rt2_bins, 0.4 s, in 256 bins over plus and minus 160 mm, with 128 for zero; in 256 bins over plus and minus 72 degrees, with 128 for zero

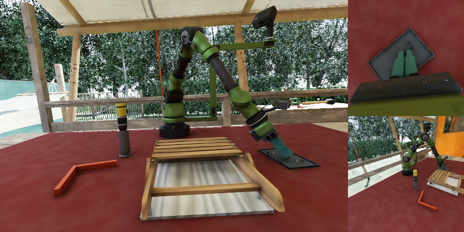R 354 372 27, 24 59 -77, 93 -37 1, 6. Camera 864 39 243, -99 -4 -16, -4 100 -5

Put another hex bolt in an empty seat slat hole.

0 135 96 153 114 134 98 255
